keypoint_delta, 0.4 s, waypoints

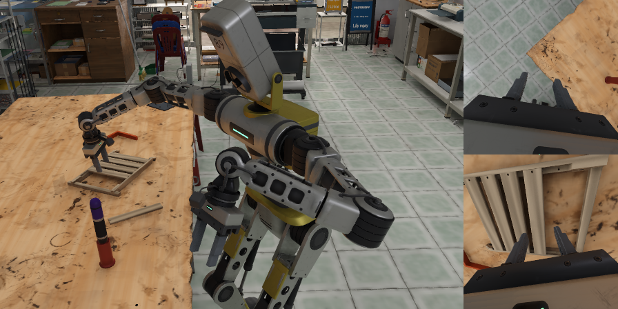R -540 837 1506, 7 98 18, -22 19 -96, 52. L -73 616 710, -32 91 -27, -63 0 77, 52. Base. Camera 1664, -1 47 88, 100 2 0

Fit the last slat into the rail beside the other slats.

R525492469461505495534496497 L500500500 B500500500
